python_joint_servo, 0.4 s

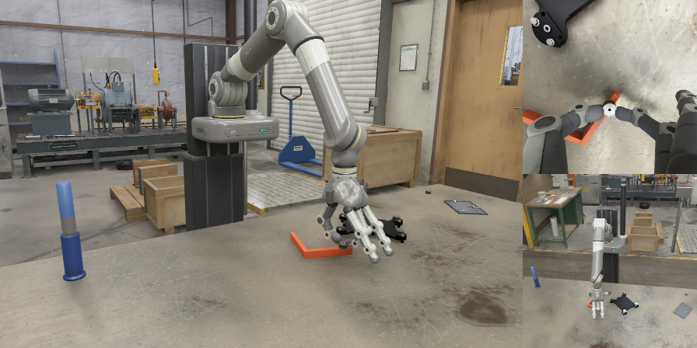R joints -5 55 -1 91 -7 36 -18, 662 45 31, 4 1 -100, 98 19 5, 16, tips 0 -21 158, 30 113 166, 0 18 159, -30 114 166. Torso joints 795. Base. Camera 1361 -598 426, -85 48 -22, 49 87 0
arm.servo_j([-0.088, 0.955, -0.023, 1.594, -0.114, 0.636, -0.320])
arm.gripper.move(0.016)
arm.move_thumb(0.000, -0.021, 0.158)
arm.move_index(0.030, 0.113, 0.166)
arm.move_middle(0.000, 0.018, 0.159)
arm.move_ring(-0.030, 0.114, 0.166)
torso.move(0.795)
base.move(0.000, 0.000, 0.000)

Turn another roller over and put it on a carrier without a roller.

arm.servo_j([-0.088, 0.928, -0.022, 1.607, -0.122, 0.652, -0.330])
arm.gripper.move(0.000)
arm.move_thumb(0.000, -0.020, 0.157)
arm.move_index(0.030, 0.108, 0.169)
arm.move_middle(0.000, 0.015, 0.158)
arm.move_ring(-0.030, 0.109, 0.169)
